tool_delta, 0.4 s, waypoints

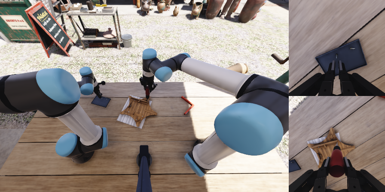R 25 627 518, 0 100 -2, 82 -1 -57, 34. L -398 794 578, 0 100 -1, 75 0 -66, 8. Camera 855, 0 81 59, 100 0 0

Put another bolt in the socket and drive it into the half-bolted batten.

R500500512500500500466 L500500500500500500501
